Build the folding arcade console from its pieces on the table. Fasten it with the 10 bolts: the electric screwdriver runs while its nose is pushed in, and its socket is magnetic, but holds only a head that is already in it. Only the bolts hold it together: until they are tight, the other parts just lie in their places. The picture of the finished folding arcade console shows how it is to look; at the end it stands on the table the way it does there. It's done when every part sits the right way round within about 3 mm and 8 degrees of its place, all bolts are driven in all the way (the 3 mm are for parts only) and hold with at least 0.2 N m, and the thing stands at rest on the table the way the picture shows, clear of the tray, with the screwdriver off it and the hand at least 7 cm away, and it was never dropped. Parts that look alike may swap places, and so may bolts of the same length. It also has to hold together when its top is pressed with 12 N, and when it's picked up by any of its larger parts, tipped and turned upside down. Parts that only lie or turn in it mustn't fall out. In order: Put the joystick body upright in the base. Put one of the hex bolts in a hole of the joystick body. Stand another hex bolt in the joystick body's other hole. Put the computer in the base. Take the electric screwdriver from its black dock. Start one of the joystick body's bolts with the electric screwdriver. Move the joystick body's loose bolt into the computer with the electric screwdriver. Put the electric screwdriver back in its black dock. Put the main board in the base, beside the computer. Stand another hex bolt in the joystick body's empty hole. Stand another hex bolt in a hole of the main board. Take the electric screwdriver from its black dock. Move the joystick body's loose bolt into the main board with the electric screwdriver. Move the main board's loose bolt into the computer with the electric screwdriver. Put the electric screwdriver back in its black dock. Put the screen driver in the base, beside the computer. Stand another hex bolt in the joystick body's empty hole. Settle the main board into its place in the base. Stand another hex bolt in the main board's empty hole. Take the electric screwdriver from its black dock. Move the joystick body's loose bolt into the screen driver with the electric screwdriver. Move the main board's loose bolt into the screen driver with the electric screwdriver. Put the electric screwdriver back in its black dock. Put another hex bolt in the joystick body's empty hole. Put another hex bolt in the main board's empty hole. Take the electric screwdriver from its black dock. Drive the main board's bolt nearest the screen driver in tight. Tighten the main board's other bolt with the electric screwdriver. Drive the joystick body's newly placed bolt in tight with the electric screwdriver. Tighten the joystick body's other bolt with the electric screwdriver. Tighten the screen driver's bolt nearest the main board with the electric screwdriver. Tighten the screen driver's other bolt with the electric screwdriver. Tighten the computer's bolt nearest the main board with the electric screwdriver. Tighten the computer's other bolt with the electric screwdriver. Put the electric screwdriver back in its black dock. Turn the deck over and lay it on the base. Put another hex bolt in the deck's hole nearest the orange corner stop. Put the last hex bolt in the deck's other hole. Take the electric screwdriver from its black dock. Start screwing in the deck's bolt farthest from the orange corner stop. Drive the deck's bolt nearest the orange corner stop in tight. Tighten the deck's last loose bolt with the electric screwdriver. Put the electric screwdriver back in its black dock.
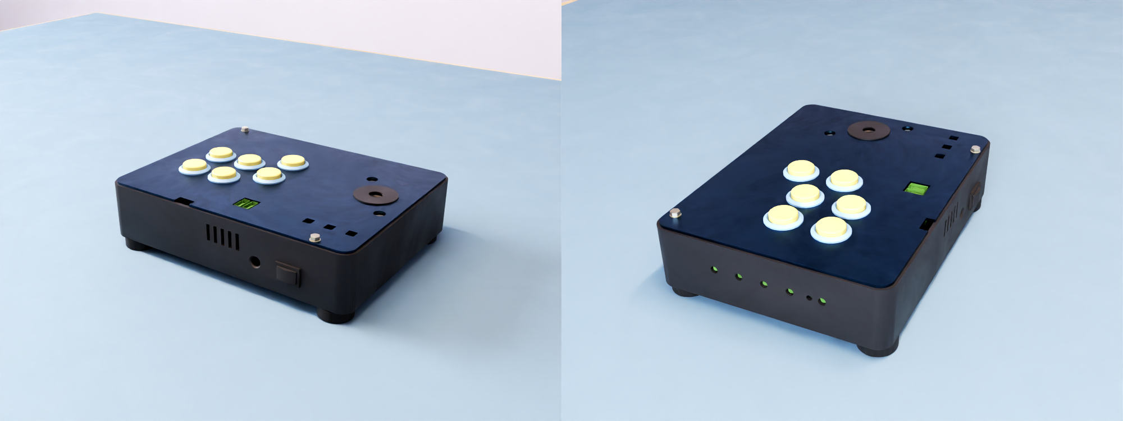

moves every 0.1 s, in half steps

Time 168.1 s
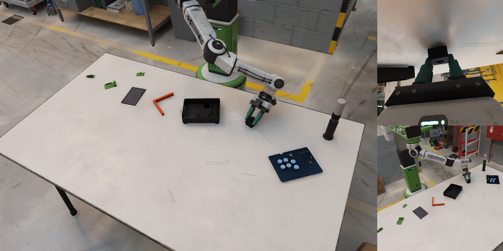C546 R556777513447571453566500425039e516696556

R498502501
R497502499
R499502498
hold
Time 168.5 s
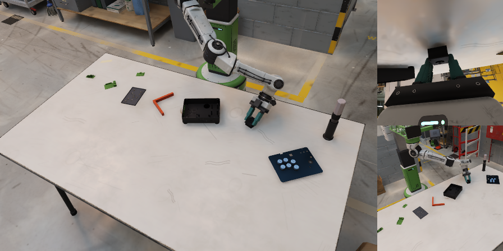C546 R556778513447571453566500425039e516696556

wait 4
R501500502500500500514
R501500502500500500513
hold
hold
R500500500
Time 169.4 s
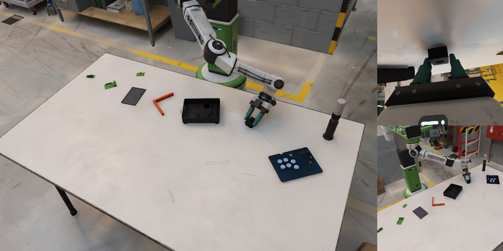C546 R556778513447571453566500425051e516697556

hold
hold
hold
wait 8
R504488504
